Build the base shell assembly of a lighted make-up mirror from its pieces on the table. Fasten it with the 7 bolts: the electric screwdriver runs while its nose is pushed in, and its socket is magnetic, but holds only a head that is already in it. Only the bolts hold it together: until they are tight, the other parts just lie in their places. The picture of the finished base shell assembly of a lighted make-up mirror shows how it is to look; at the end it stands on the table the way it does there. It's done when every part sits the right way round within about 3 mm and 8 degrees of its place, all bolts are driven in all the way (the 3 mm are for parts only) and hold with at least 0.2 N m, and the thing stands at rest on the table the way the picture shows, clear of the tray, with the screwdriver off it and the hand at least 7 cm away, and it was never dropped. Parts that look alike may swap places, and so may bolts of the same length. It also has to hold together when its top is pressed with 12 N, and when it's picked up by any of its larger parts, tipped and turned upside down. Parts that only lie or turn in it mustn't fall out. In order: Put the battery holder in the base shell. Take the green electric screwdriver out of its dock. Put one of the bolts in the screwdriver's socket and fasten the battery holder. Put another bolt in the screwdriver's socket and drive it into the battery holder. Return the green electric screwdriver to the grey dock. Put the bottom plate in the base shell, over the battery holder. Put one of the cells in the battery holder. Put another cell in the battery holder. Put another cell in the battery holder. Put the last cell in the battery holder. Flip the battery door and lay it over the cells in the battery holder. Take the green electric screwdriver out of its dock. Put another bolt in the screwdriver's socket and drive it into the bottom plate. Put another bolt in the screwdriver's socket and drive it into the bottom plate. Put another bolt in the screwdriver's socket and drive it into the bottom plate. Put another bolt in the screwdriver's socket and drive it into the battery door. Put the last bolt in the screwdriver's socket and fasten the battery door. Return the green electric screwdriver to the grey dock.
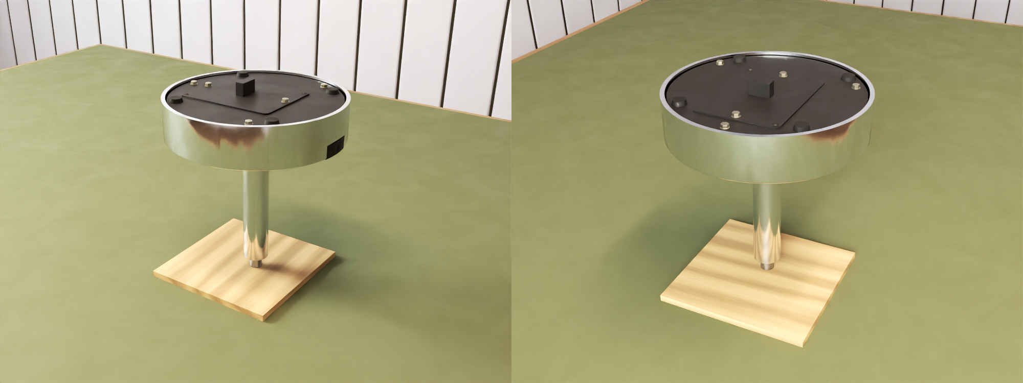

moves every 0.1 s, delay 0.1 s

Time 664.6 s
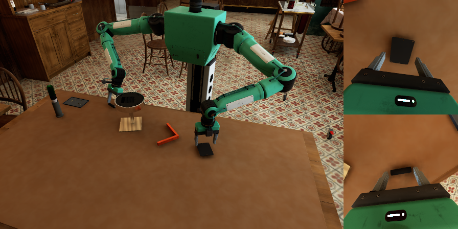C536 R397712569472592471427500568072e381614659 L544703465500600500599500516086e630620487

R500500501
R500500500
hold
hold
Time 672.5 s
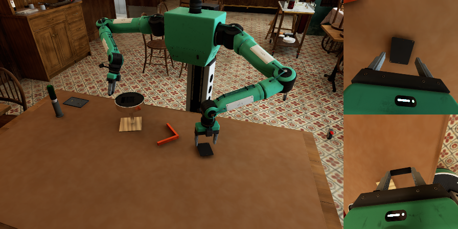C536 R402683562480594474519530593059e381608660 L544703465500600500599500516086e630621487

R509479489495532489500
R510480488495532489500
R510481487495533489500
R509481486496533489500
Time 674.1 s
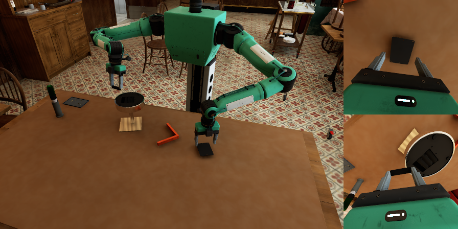C536 R422659533496598483573491432059e379616624 L544703465500600500599500516086e630620487

R515500480500534491500
R514503481500533492500e507508474
R513505481501532492500
R512508483501530492500
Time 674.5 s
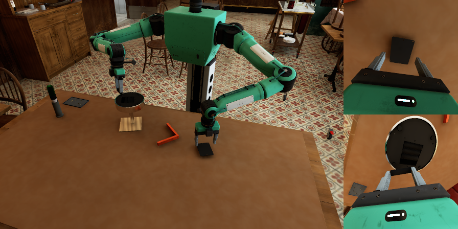C536 R427660525499599485537486408059e382620613 L544703465500600499599500516086e630620487

R510511486501525494500
R507511490500516497500
R504509494500508499500
hold
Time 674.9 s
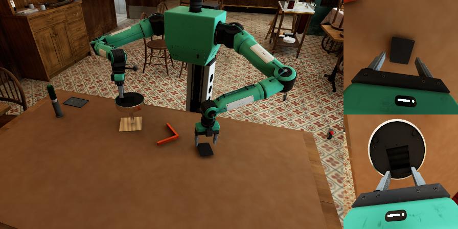C536 R430665520501599486511486402059e384625608 L544703465500600500599500516086e630620487

hold
hold
hold
R501499501500501499500
hold
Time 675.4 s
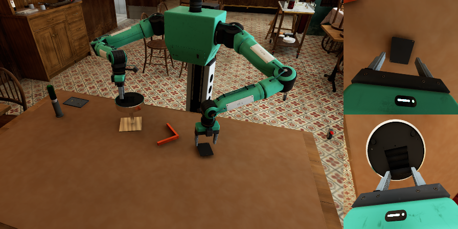C536 R430665520501599486510486402059e384625607 L544703465500600500599500516086e630620487

R500499501500500500500
R500499501
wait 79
R500500501
R500502501499500500500
R501505501498500500500
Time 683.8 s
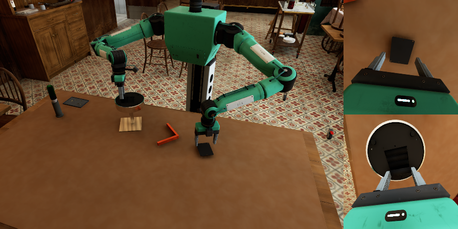C536 R430665520501599486510486402059e384625608 L544703465500600500599500516086e630620487

R501506501
R500506501
hold
R500501502
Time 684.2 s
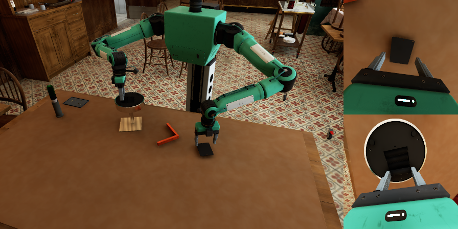C536 R430668520502599484510484402059e385626609 L544703465500600500599500516086e630620487

hold
R500500502501500501500
R500501502504499501500
R501502501507500501500
